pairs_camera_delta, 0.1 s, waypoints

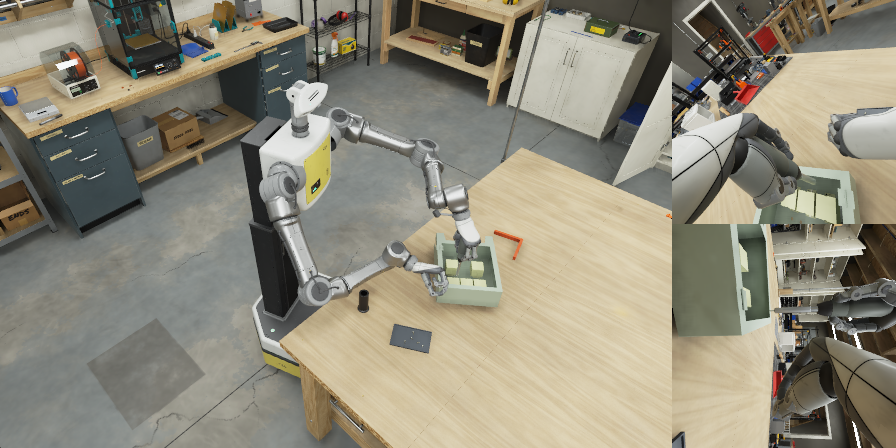R 389 263 1765, 33 93 -16, 94 -34 0, 0, tips 19 45 122, 20 56 123, 7 48 72, -11 45 65. L 471 112 1779, 1 68 74, -49 -64 59, 21, tips 15 -31 133, 27 -68 134, 7 -69 134, -11 -46 61. Base. Camera 1554, -1 -74 -68

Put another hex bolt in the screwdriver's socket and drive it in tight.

R: position x=-10 y=+21 z=-5 rotation rx=+10.9 ry=+8.6 rz=+5.7 thumb thumb_x=-1 thumb_y=-4 thumb_z=+0 index index_x=-1 index_y=+4 index_z=+0 middle middle_x=+0 middle_y=-1 middle_z=+5 ring ring_x=+0 ring_y=-1 ring_z=+6 | L: position x=+5 y=+22 z=+29 rotation rx=+0.2 ry=+0.6 rz=-0.1 grip=-15 thumb thumb_x=-5 thumb_y=-34 thumb_z=-14 index index_x=-3 index_y=+15 index_z=-6 middle middle_x=+0 middle_y=+16 middle_z=-8 ring ring_x=+0 ring_y=+1 ring_z=+0 | base forward=+0 left=+0 turn_left=+0.1
